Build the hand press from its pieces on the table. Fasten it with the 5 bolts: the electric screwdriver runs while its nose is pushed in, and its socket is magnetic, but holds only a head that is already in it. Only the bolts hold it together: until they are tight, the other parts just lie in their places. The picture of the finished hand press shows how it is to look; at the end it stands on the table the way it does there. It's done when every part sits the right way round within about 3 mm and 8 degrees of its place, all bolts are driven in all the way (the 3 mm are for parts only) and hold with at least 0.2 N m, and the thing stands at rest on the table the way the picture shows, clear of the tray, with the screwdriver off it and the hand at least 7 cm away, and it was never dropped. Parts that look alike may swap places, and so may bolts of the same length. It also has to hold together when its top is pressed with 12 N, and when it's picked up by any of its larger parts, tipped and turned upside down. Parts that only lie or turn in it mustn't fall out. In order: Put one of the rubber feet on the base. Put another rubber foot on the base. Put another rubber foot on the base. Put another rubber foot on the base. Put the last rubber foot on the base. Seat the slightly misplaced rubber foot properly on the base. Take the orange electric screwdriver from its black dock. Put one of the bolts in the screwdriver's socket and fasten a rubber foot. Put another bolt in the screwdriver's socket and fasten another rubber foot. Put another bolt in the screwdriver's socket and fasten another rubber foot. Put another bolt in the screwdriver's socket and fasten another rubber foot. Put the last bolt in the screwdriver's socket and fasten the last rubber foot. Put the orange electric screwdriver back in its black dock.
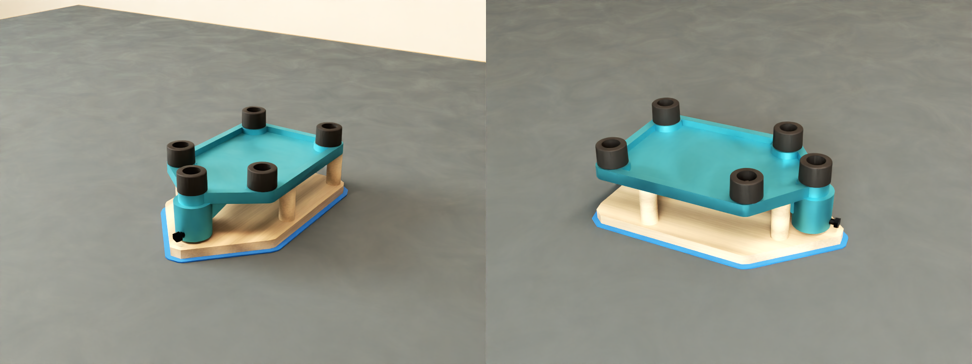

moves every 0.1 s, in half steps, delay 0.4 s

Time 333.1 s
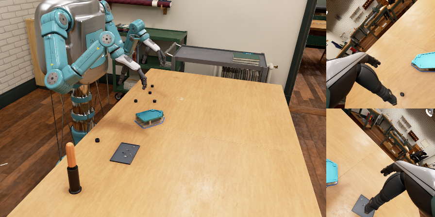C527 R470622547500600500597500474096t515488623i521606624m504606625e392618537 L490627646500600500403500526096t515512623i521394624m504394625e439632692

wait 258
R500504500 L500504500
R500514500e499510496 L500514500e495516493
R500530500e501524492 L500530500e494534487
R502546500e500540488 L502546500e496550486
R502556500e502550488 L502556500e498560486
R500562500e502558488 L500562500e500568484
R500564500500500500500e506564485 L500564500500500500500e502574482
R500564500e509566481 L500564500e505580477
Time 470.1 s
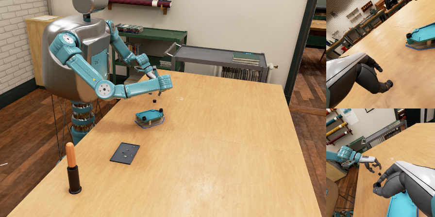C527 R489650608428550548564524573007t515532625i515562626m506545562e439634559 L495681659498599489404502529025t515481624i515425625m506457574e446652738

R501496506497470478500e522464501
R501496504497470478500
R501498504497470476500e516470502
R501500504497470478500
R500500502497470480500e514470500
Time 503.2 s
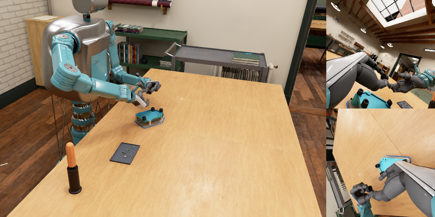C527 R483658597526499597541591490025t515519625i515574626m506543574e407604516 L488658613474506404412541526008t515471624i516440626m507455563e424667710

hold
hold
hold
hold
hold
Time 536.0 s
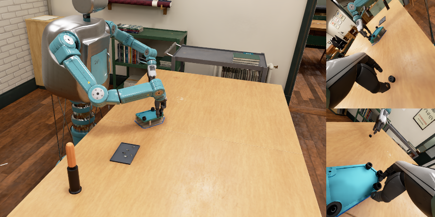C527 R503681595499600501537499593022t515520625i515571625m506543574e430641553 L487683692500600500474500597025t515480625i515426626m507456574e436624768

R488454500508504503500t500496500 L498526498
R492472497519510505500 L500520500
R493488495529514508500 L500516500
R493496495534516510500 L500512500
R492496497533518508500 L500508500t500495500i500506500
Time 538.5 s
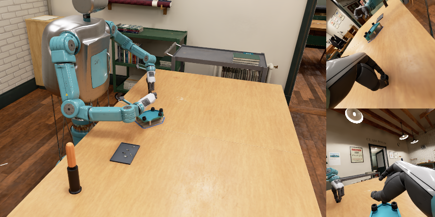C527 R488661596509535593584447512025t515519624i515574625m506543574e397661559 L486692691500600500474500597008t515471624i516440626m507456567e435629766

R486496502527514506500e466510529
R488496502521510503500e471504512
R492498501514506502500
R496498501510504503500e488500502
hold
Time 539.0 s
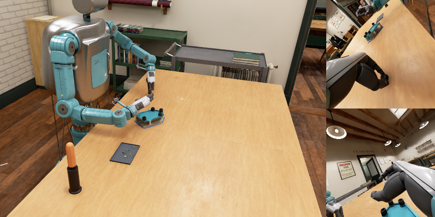C527 R484659596521509597588454485025t515519624i515574625m506543574e386666569 L486692691500600500474500597008t516471624i516440626m507455563e435629766

hold
hold
hold
hold
hold
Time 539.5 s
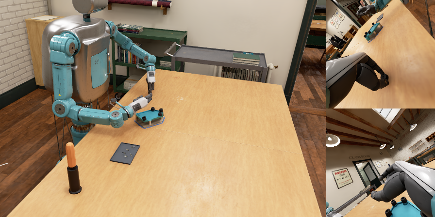C527 R483658597525500597588458477025t515519624i515574625m506543574e381666571 L486692691500600500474500597008t516471624i516440626m507455563e435629766

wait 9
L500498500
L500488500
L500476500
L500462498
L499454494t502489497
L502458484499496504500
L502470473497492510500
L502482473496484517500
L503488477495478523500
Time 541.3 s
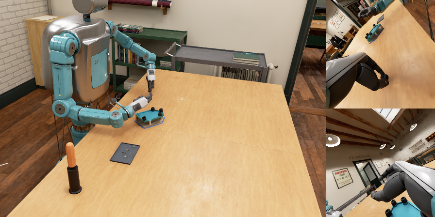C527 R483658597525500597588458477025t515519624i515574625m506543574e381666571 L486688691500600500474500597008t516471624i516440626m507455563e435627767

L504490473494476527500
L505490465494476527500
L505488461494476527500
L505488461494476527500t500490497
L505488461493476525500
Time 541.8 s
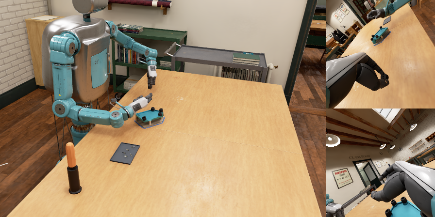C527 R483658597525500597588458477025t515519624i515574625m506543574e381666571 L486680685486599496462498592008t517471624i516440626m507455563e440630763

L505488461493476525500t500489497
L505488461494474527500
L503488461494474527500
L503490461494476527500
L503490461493476525500
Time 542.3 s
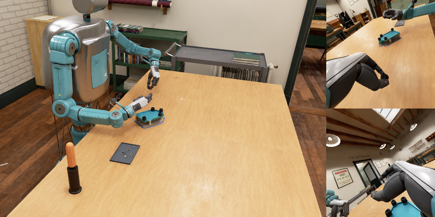C527 R483658597525500597588458477025t515519624i515574625m506543574e381666571 L486677675467593486446493584008t516471624i516440626m507455563e444636757

L503490461495476525500
L503490463496476527500
L503490461494476527500
L501490462494476527500t501489497
L501490462493474525500
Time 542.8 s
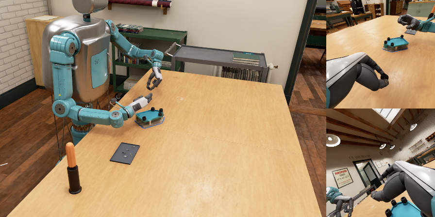C527 R483658597525500597588458477025t515519624i515574625m506543574e381666571 L487674663448580470430480569008t516471624i516440626m507455563e448643748

L501490462493474525500
L501492462494476527500
L501490464494476527500
L501490462494476527500
L501490462494476527500
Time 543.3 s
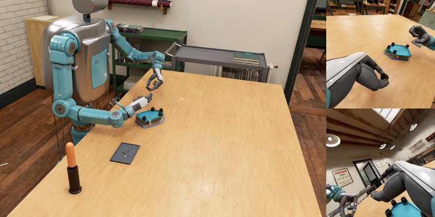C527 R483658597525500597588458477025t515519624i515574625m506543574e381666571 L487670653439564454423466553008t516471624i516440626m507455563e450647741

L501492462494476527500
L499492462493474525500
L499490462495474525500
L499488462496476527500
L499490462494476527500
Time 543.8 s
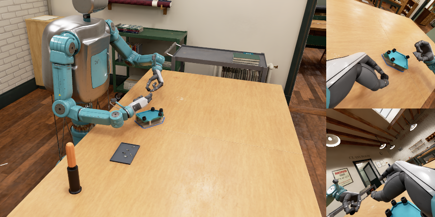C527 R483658597525500597588458477025t515519624i515574625m506543574e381666571 L487667642437545437424449539008t516471624i516440626m507455563e450651734

L497490462494476527500
L497490462493476525500
L499490460493476525500
L499490460494474527500
L499490460494474527500
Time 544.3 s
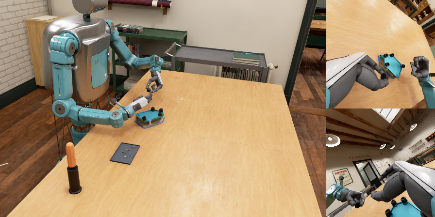C527 R483658597525500597588458477025t515519624i515574625m506543574e381666571 L487664632443529423430434527008t516471624i516440626m507455563e449654728

L499490462494476527500
L499492462496476527500
L497492466495478523500
L498492472496482519500t502489497
L499494480498488514500
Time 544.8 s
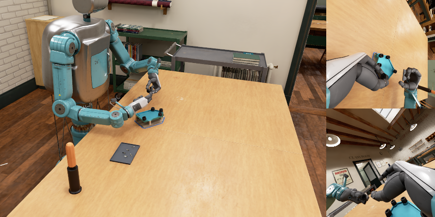C527 R483658597525500597588458477025t515519624i515574625m506543574e381666571 L487660620459510409445418516008t516471624i516440626m507455563e445659718

L498496486497492510500
L499498492
hold
L500500500500498500500
Lt500490497
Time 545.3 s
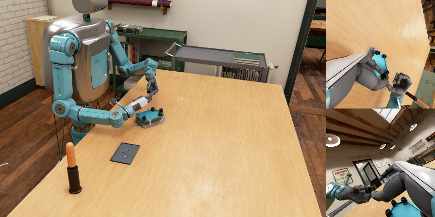C527 R483658597525500597588458477025t515519624i515574625m506543574e381666571 L487658613473501404458410511008t517471624i516440626m507455563e443662712

hold
hold
Li501511496
hold
hold
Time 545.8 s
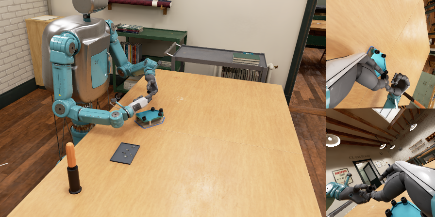C527 R483658597525500597588458477025t515519624i515574625m506543574e381666571 L487658612475500403459409511008t517471624i516440626m507455563e442662711

hold
Lt501489498
hold
hold
hold
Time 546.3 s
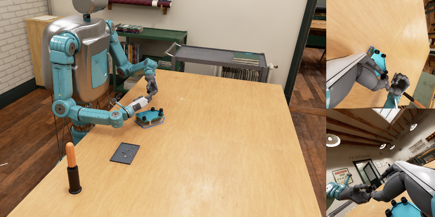C527 R483658597525500597588458477025t515519624i515574625m506543574e381666571 L487658612475500403459409511008t516471624i516440625m507455563e442662711

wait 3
R501500506 Lt500489497
R504498514498502500500
R507496523
R508496529496500501500e502500498
R508496531e502498488
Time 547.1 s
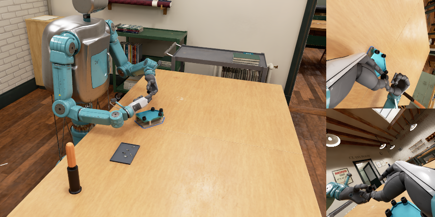C527 R483658597525500597588458477025t515519624i515574625m506543574e381666571 L487658612475500403459409511009t517471625i516440625m507455563e442662711

R510498529
R507500525
R505500522
R504500514
R501500510
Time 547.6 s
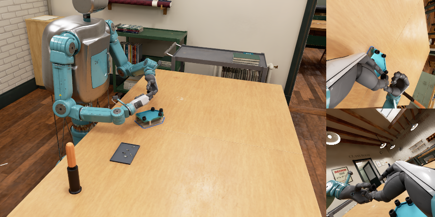C527 R485657603526502597588458477025t515519624i515574625m506543574e382666571 L487658612475500403459409511008t516471625i516440625m507455563e442662711

R501500506
hold
hold
Rt500505500i500497500
Rt500506500
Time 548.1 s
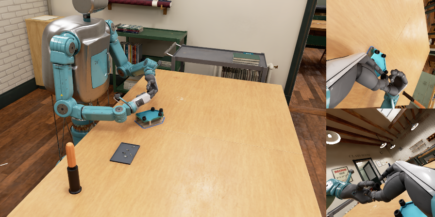C527 R486657608526502597588458477025t515519624i515574625m506543574e383667572 L487658612475500403459409511008t516471625i516440625m507455563e442662711

Ri500497500
Rt500504500i500497500
Rt500504500i500497500
Rt500504500i500497500
Rt500504500i500497500
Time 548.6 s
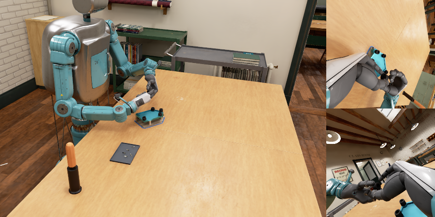C527 R486657608526502597588458477019t515524624i515572625m506543574e383667573 L487658612475500403459409511008t516471625i516440625m507455563e442662711

Rt500504500i500497500 Li502510497
Rt500504500i500497500
Rt500499500i500497500
Ri500497501 Lt500489497
Ri500497501 Li501511497
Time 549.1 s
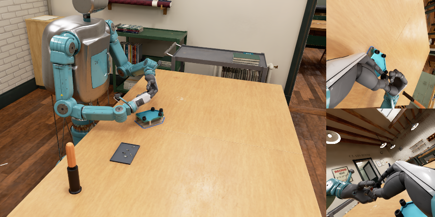C527 R486657608526502597588458477012t516529624i516568625m506543574e383667573 L487658612475500403459409511008t516471625i516440625m507455563e442662711

Rt500499500i500496500
Ri500493500
Ri500493500
Rt500503499i500498499
Rt500508498i501495497m500500499
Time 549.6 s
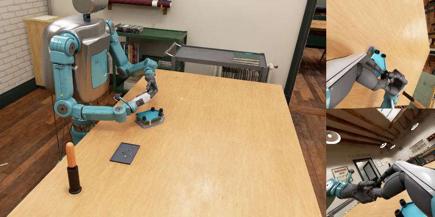C527 R486657608526502597588458477010t515528625i516563626m506543574e383667572 L487658612475500403459409511008t516471624i516440626m507455563e442662711

Rt501512497i502492496m500500497
Rt501512497i502490496
Rm500500497
Ri501490497m500500497
Rm500500497
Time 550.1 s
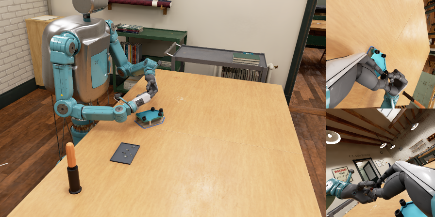C527 R486657608526502597588458477008t515529624i516560625m507543573e383667573 L487658612475500403459409511008t515471624i515440626m507455563e442662711

Rm500500497
Rm500500497
Rm500500497 Lt502489497
Rm500500497
Rm500500497
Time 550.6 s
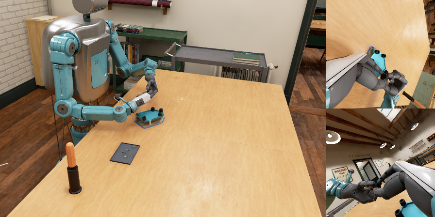C527 R486657608526502597588458477007t515529624i516560625m507543568e383667573 L487658612475500403459409511008t515471624i515440626m507455563e442662711

Rm500501498
hold
Rm500501499 Lt501490497
hold
hold
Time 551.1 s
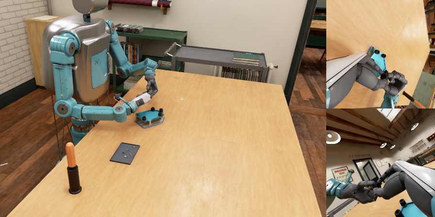C527 R486657608526502597588458477008t515530624i516560625m507545563e383667573 L487658612475500403459409511008t516470624i515440626m507455563e442662711

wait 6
Li502512496
hold
hold
hold
hold
Lt500492498i501508497
Lt500497499i500503499
Lt500501500i500499500
Lt500501500i500499500
Lt500502500i500498500
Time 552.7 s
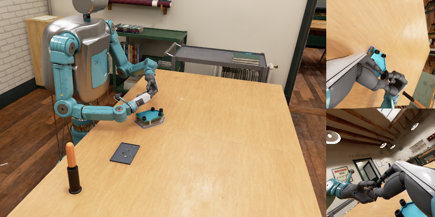C527 R486657608526502597588458477008t515530624i516560625m507545563e383667573 L487658612475500403459409511008t516471624i515440626m507455563e442662711

Lt500502500i500498500
Lt500506500i499493500m500500502
Lt500510500i500488500m500499504
Lt500507500m500500505
Lt500503500i500495499m499502508
Lm499502507
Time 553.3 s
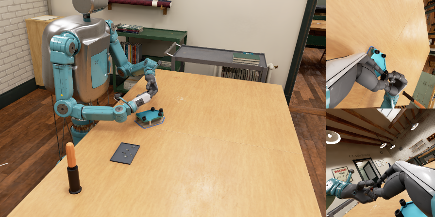C527 R486657608526502597588458477008t515530624i516560625m507545563e383667573 L487658612475500403459409511013t515474624i515436626m507455563e442662711

hold
Lm500500502
L501500508m500500501
L504500516m500500501
L505500520
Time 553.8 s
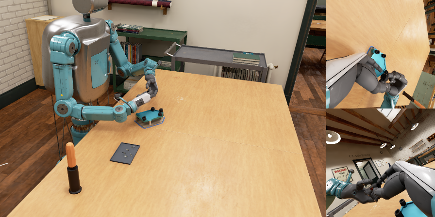C527 R486657608526502597588458477008t515530624i516560625m507545563e383667572 L487658612475500403459409511025t515481624i515426625m506457573e442662711

R500500500498502500500 L505502522
R498502498492502503500 L507502525
R495502497489502506500 L510500529
R493502495483504508500e484488456 L510498531
R493504493477506511500 L508498529
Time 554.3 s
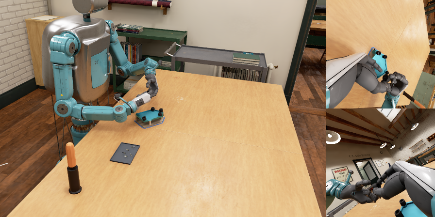C527 R486657608526502596588458477008t515530624i516560625m507545563e383667572 L488658616475500403459409511025t515481624i515426625m506457574e442662714

R491506493472506514500 L504500518
R489504491470506516500
R488504489468506516500 L500500500
R488504489468506515500e499464432
R489502493470506514500
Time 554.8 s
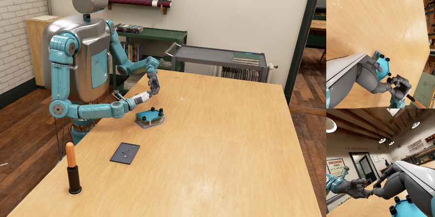C527 R485659606529522593590462481008t515530624i516560625m507545563e378663561 L490658623475500403459409511025t515481624i515426625m506457574e441661719

R489504493470506514500
R491506491468506515500
R491506491468506516500
R491506491468508516500
R491506493468508515500
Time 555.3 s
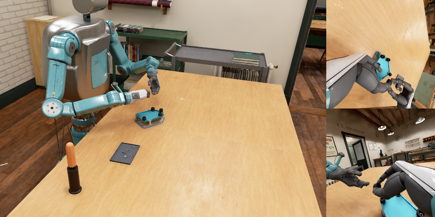C527 R482661604529551581594470486008t515530624i516560625m507545563e377656547 L490658623475500403459409511025t515481624i515426625m506457574e441661719

R493506493468506515500
R491508493468506516500
R491508493468506516500
R491506493468506515500
R491506493468506515500
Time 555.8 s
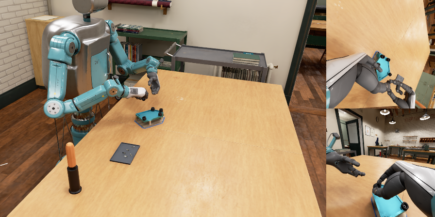C527 R479664601524575561597479487008t515530624i516560625m507545563e380658550 L490658623475500403459409511025t515481624i515426625m506457574e442661719

R491506495468506516500
R491508495468506516500
R491508495468506516500
R494506497468506515500
R496504499468506515500
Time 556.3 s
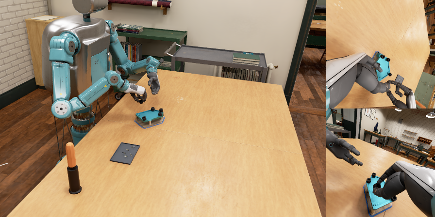C527 R476666598515592536598489486008t515530624i516560625m507545563e389659551 L490658623475500403459409511025t515481624i515426625m506457574e441661719

R495508497470506514500
R495512495476504513500
R495524495485502508500
R495534497
R495532497
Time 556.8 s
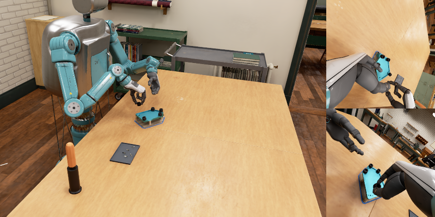C527 R474668596504600508598498482008t515530624i516560625m507545563e401659555 L490658623475500403459409511025t515481624i515426625m506457574e441661719

R498522498
R500512500
hold
hold
hold
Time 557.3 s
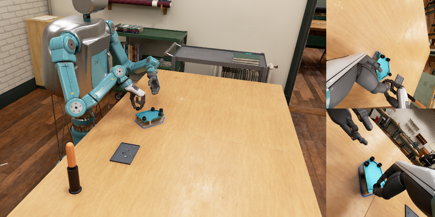C527 R473675595500600501598500481008t515530624i516560625m507545563e399659555 L490658623475500403459409511025t515481624i515426625m506457574e441661719

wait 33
R500502500
R500506500
R500508502
R500508502
R500510502
R500512500498500500500
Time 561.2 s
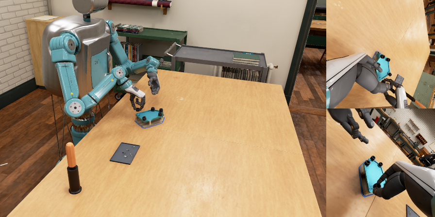C527 R473676595500600501598500481008t515530624i516560625m507545563e399659555 L490658623475500403459409511025t515481624i515426625m506457574e442661719

R500510500
R500506500
R500504500
hold
hold
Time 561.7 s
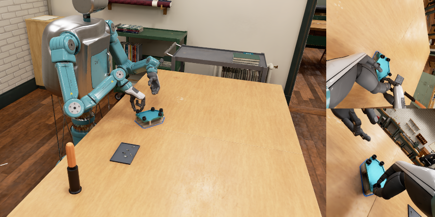C527 R473679595500600500598500481008t515530624i516560625m507545563e398660556 L490658623475500403459409511025t515481624i515426625m506457574e442661719

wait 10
Rt500510497
R500502500
R500504500
R500506500
hold
R500504500
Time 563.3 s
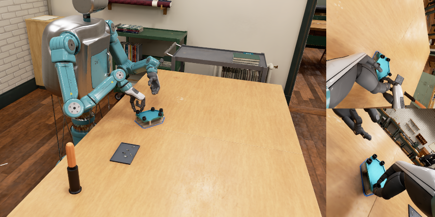C527 R473679595500600500598500481008t515530624i516560625m507545563e397660556 L490658623475500403459409511025t515481624i515426625m506457574e442661719

R500504500t501510498
R500506500
R500506500
hold
R500504500
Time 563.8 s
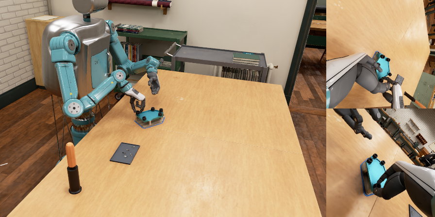C527 R473680595500600500598500481008t515530624i516560625m507545563e397660556 L490658623475500403459409511025t515481624i515426625m506457574e442661719

R500504500
R500504500i501491497
Ri501491497
hold
R500504500
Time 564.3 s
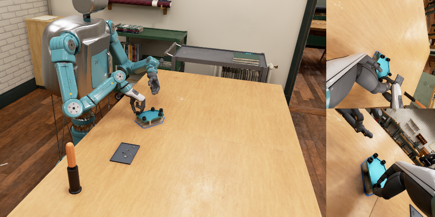C527 R473681595500600500598500481007t515530624i516559625m507545563e396660556 L490658623475500403459409511025t515481624i515426625m506457574e441661719

hold
Rt501509498i501493498
hold
Rt500508498i501493498
Ri501492498
Re476524550
